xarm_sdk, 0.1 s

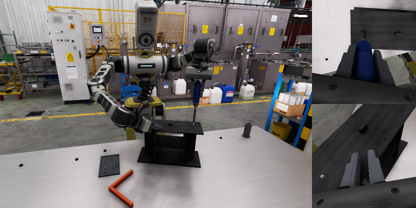R 518 -21 204, -35 79 -50, 91 41 0, 14. L 536 158 360, 1 -2 -100, -49 -87 1, 30. Base. Camera 1197 -186 570, -92 21 -34, 22 97 1
right.set_servo_cartesian([518.1, -21.2, 204.2, 179.9, -60.2, 114.1])
right.set_gripper_position(110)
left.set_servo_cartesian([536.1, 158.1, 360.1, 179.5, -1.2, -29.6])
left.set_gripper_position(228)
base.move(0.0, 0.0, 0.0)

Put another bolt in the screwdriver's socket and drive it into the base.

right.set_servo_cartesian([518.0, -21.3, 203.2, 179.8, -59.9, 114.1])
left.set_servo_cartesian([537.6, 162.2, 357.8, 180.1, -0.5, -29.4])
left.set_gripper_position(0)
